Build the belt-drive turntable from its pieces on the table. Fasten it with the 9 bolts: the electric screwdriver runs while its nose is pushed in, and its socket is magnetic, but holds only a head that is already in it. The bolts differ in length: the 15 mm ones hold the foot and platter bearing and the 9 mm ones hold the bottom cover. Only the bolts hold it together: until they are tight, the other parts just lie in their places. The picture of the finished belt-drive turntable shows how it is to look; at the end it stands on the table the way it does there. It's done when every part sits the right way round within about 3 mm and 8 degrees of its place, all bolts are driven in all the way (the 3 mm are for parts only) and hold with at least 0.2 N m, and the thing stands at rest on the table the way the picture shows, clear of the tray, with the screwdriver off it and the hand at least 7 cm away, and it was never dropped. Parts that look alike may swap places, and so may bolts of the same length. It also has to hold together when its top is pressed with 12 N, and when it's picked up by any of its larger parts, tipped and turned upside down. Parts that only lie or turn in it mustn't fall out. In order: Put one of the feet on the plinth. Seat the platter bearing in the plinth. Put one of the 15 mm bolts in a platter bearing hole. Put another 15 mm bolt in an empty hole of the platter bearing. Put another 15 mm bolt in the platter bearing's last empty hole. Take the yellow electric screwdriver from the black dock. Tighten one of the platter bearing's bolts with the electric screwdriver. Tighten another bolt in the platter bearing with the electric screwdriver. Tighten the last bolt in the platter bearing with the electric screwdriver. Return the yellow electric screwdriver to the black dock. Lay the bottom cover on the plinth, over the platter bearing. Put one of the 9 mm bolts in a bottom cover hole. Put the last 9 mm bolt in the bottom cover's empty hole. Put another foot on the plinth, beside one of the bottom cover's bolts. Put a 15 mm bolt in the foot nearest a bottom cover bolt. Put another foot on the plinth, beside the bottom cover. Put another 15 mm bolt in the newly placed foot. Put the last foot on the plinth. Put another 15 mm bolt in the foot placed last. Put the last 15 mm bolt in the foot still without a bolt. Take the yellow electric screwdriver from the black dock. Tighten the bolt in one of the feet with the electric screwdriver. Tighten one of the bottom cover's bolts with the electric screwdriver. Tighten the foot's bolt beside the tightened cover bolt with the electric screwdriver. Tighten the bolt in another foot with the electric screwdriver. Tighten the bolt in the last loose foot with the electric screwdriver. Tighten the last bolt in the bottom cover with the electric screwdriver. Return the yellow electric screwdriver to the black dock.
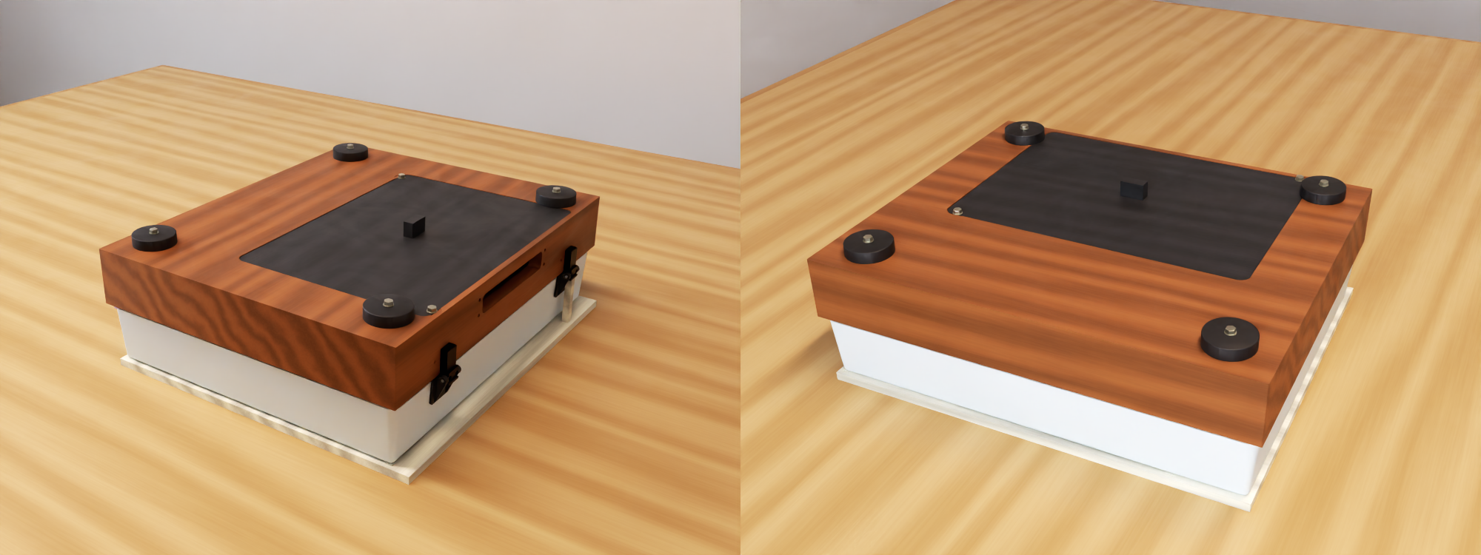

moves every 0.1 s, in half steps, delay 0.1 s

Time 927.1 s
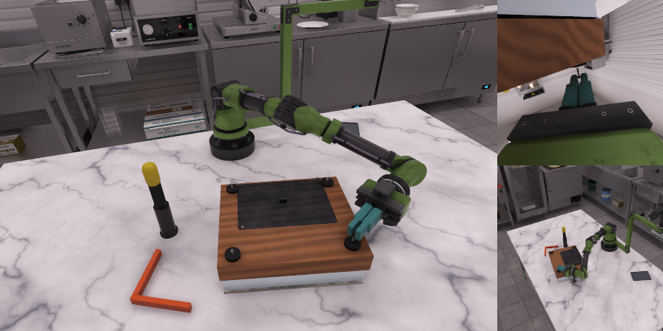C536 R546613345428513432568500427006e523583422

hold
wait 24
R500502500
R502506501
R502506501
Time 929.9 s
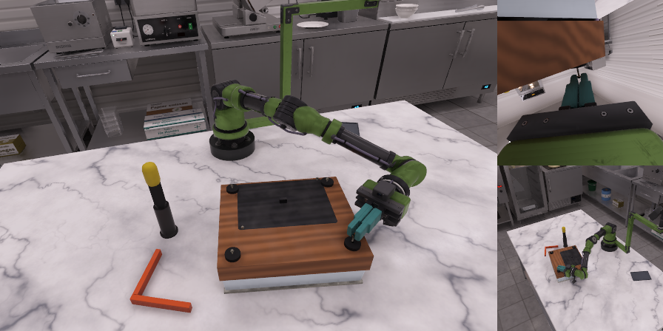C536 R546613345428513432568500427006e523583422

R502504501
R500504500
R500506500
hold
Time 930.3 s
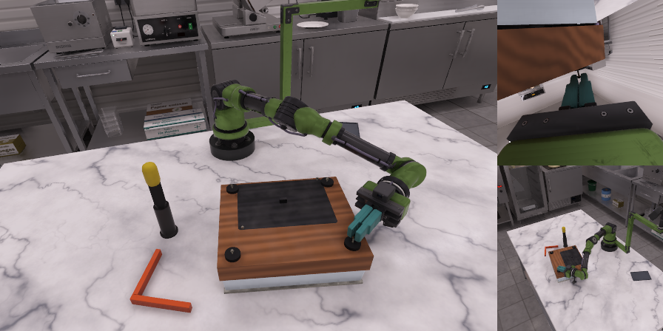C536 R546614345428513432568500427006e523584422

hold
hold
hold
hold
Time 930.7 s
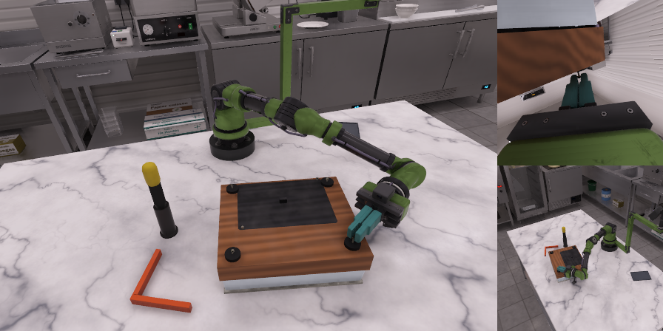C536 R546614345428513432568500427006e524584422

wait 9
R501502498
R501504496
R502504494
R504502495
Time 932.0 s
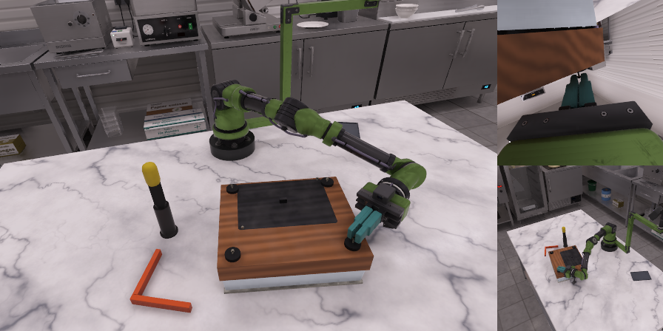C536 R546615345428513432568500427006e524585422

R504502495
R501504496
R500504497
R500504500
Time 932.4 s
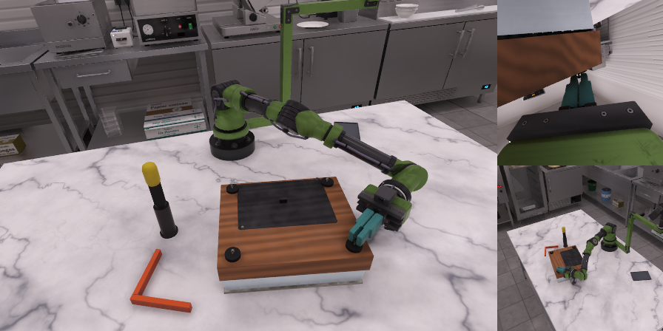C536 R546615344428513432568500427006e525587423

R500504500
R500504500
hold
hold
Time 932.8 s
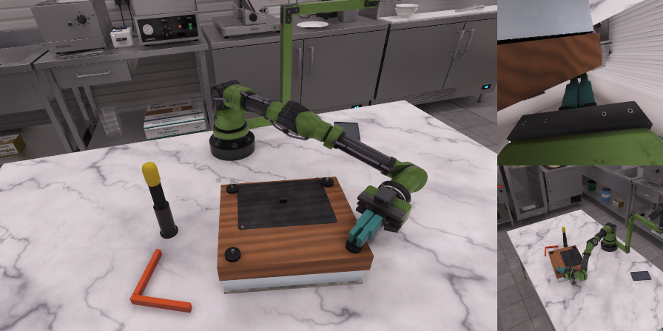C536 R546616344428513432568500427006e525587423

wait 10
R500502500500500500507
hold
hold
hold
hold
hold
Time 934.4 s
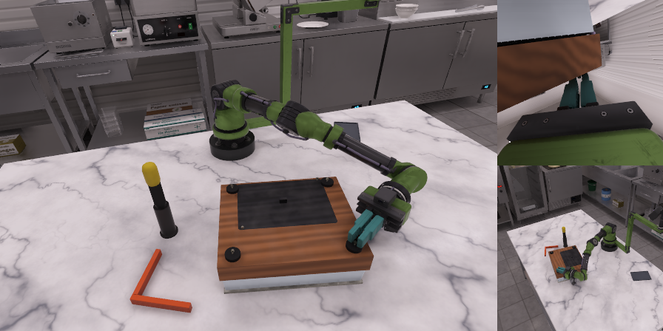C536 R546617344428513432568500427013e525588423

hold
hold
R500500500
hold
